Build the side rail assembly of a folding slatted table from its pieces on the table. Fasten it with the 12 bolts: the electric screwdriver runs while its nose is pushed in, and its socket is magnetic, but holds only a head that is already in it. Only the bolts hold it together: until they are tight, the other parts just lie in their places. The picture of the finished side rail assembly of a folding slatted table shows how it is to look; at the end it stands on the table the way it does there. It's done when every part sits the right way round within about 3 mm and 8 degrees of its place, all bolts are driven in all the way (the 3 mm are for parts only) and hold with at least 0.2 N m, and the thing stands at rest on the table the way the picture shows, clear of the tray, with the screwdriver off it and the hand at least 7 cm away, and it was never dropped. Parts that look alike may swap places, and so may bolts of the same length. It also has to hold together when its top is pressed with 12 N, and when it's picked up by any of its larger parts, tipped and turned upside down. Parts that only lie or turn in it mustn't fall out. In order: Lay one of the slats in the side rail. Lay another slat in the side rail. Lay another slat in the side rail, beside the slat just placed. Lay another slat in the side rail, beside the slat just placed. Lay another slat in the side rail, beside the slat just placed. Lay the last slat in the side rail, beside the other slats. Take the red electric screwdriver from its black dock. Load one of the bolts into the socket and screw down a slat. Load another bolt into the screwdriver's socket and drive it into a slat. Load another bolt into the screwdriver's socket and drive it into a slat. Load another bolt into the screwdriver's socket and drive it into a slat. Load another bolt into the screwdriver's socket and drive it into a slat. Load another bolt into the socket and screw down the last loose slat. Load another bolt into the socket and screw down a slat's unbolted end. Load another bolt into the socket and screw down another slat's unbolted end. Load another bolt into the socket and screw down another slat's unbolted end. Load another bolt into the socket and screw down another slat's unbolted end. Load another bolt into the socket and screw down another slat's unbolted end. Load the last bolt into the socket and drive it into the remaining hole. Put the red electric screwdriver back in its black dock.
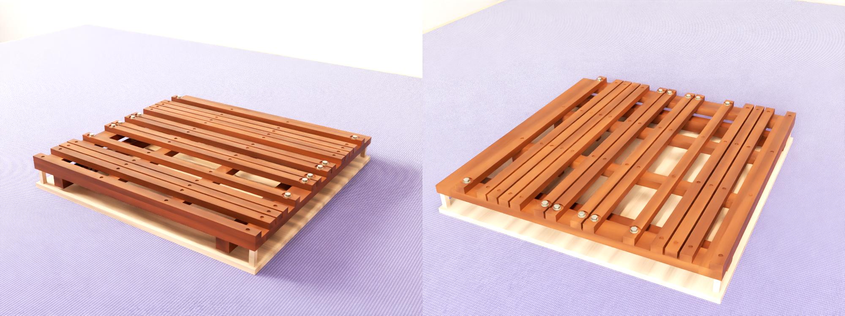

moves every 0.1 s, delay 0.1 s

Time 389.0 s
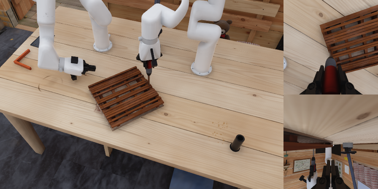C552 R430765503592535515484500599002e402657549 L509736479500600498402499479032e588650549

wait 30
L499495501
L497489502
L489487503500502500500
L480491506500504500500
L470492510501505500500
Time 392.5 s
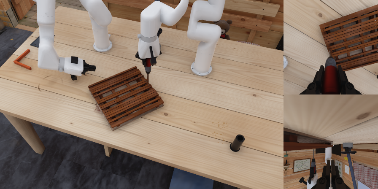C552 R430765503592535515484500599002e402657549 L507733480500600498402499480032e588650549

L460490513500507500500
L454489514500509500500
L453491516500509500500
L453490515500509500500
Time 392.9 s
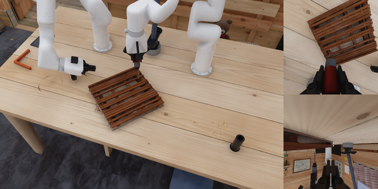C552 R430765503592536515484500599002e402657549 L491729485500600498400500490032e583647537

L453489517500509500500
L451486516501509501500
L451487515501509501500
L451490515501509501500
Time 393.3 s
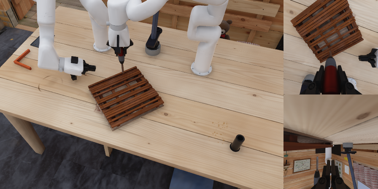C552 R430765503592536515484500599002e402657549 L470725492500600498400500504032e575648506

L451492517500509501500
L452491517500509500500
L453490518500509500500
L458491515499508501500
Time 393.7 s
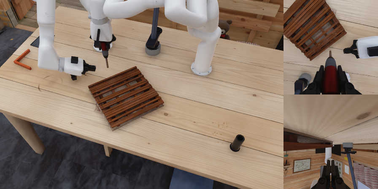C552 R430765503592535515484500599002e402657549 L449721498499600500401500516032e556659493

L468492513499507501500
L478493509500505501500
L489496505
L495497501
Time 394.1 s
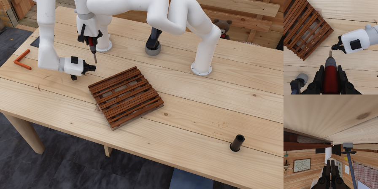C552 R430765503592535515484500599002e402657549 L435718504500600500403500526032e540670497

L499498501500501500500
hold
L500499500
hold
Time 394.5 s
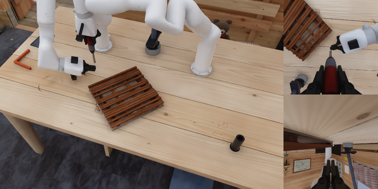C552 R430765503592535515484500599002e402657549 L434718504499600499404499527032e539671497

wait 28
L500501500
L499504500
L499508499
L499512499499500499500
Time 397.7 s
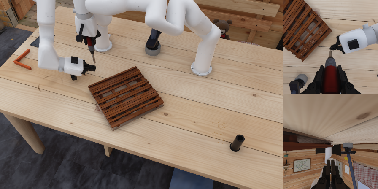C552 R430765503592535515484500599002e402657549 L433719504499600499404499527032e539671497

L499511499
L499507501
L500503500
L500502499
